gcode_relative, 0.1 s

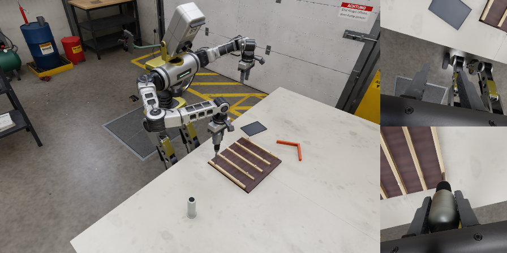R 456 -139 203, 0 0 -100, -10 -99 0, 36. L 330 291 319, 1 0 -100, 0 -100 0, 44. Base. Camera 929 -897 1011, -51 59 -63, 76 65 0

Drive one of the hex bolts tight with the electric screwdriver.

T1 G91 G1 X-0.2 Y-0.4 Z-1.0 A0.0 B0.0 C0.0 S25.5
